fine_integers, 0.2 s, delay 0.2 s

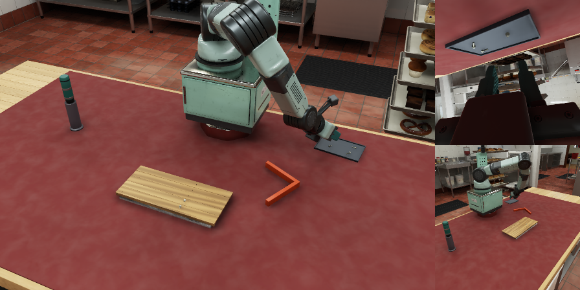R 16 367 72, -71 35 -61, -45 -89 1, 32. Camera 1157 458 811, -74 -32 -59, -39 92 -1
1626,36650,7214,-25836,6211,12671,3202

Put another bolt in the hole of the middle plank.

-522,36942,4135,-24740,7145,12917,3202
